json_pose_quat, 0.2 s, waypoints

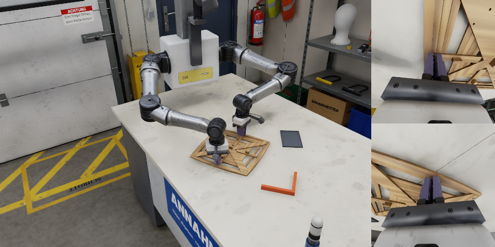R 617 -109 29, -1 0 -100, -30 -95 0, 5. L 454 104 28, 0 0 -100, 53 -85 0, 5. Base. Camera 1651 -568 896, -82 26 -51, 33 94 -6
{"right": {"position": [0.617, -0.109, 0.029], "rotation": [0.001, -0.988, 0.152, 0.005], "gripper": 0.005}, "left": {"position": [0.454, 0.104, 0.028], "rotation": [0.001, 0.962, 0.273, 0.001], "gripper": 0.005}, "base": [0.000, 0.000, 0.000]}

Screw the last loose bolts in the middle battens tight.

{"right": {"rotation": [0.001, -0.920, 0.391, 0.002], "gripper": 0.006}, "left": {"rotation": [0.001, 1.000, 0.027, 0.001], "gripper": 0.006}}
